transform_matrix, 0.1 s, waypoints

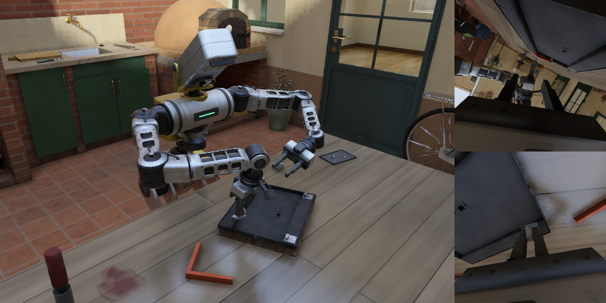R 427 -128 90, -22 -5 -97, 15 -99 2, 15. L 398 104 144, 0 -96 -28, 96 8 -26, 48. Base. Camera 1088 -810 748, -66 62 -43, 68 73 1
right matrix: 0.962 0.154 -0.224 0.427 0.146 -0.988 -0.052 -0.128 -0.229 0.018 -0.973 0.090; gripper: 0.015
left matrix: -0.274 0.962 -0.001 0.398 0.269 0.075 -0.960 0.104 -0.923 -0.263 -0.280 0.144; gripper: 0.048
base: 0.000 0.000 0.000

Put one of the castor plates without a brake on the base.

right matrix: 0.886 0.401 -0.235 0.429 0.387 -0.916 -0.103 -0.139 -0.257 0.000 -0.967 0.086; gripper: 0.000
left matrix: -0.275 0.961 -0.002 0.398 0.270 0.075 -0.960 0.104 -0.923 -0.264 -0.280 0.144
